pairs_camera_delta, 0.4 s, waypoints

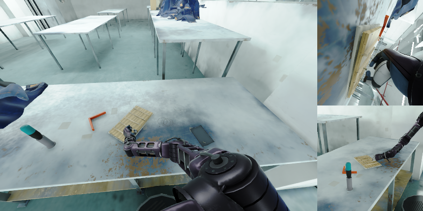R -177 164 765, 35 -30 89, -93 -24 28, 6, tips 14 26 91, 15 53 91, 5 36 62, -9 33 55, -18 33 50. Base. Head -34 44. Camera 693, 0 -71 -70

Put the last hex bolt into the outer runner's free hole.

position x=-1 y=-13 z=-23 rotation rx=+0.0 ry=+0.1 rz=+0.0 grip=+1 thumb thumb_x=+0 thumb_y=+0 thumb_z=+0 index index_x=+0 index_y=+0 index_z=+0 middle middle_x=+0 middle_y=+0 middle_z=+0 ring ring_x=+0 ring_y=+0 ring_z=+0 little little_x=+0 little_y=+0 little_z=+0 | base forward=+0 left=+0 turn_left=+0.0
